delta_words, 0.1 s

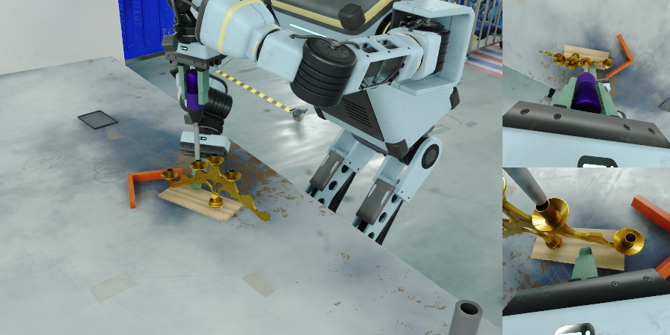R -126 657 1112, -18 71 -68, -97 0 26, 0. L -116 420 1075, 0 100 0, -80 0 60, 36. Base. Camera 1442, 0 48 88, 100 -1 0

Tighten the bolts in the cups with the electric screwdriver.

R right 0 L right 1 away 1 close 36 B500500500
